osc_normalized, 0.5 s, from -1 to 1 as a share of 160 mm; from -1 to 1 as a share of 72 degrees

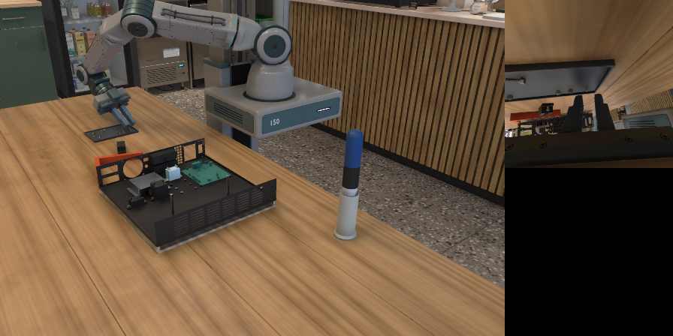R -231 -358 790, 76 21 -62, -22 97 7, 16. Base. Camera 1146 -868 1304, -72 54 -43, 59 80 0

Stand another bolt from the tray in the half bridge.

[0.005, -0.008, -0.064, 0.001, 0.000, 0.034, 0.82, 0.000, 0.000, 0.000]
